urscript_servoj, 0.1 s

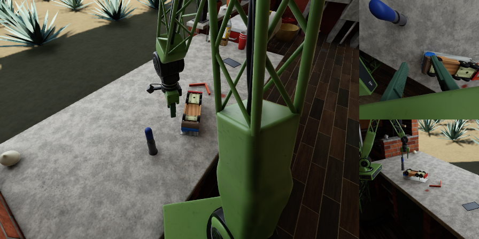R joints -18 17 135 -1 28 -79, 538 149 219, 0 -1 -100, 99 13 0, 55. Torso joints 580. Base. Head -8 48. Camera 18 184 739, 66 -9 -74, -14 -99 0
servoj([-0.3058, 0.2978, 2.3631, -0.0167, 0.4806, -1.3826])
rq_move(120)
set_torso([0.580])
set_base([0.000, 0.000, 0.0000])
set_head([-0.1381, 0.8382])

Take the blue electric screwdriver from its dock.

servoj([-0.3034, 0.2987, 2.3628, -0.0123, 0.4796, -1.3893])
set_base([-0.032, 0.032, 0.0786])
set_head([-0.1363, 0.8384])
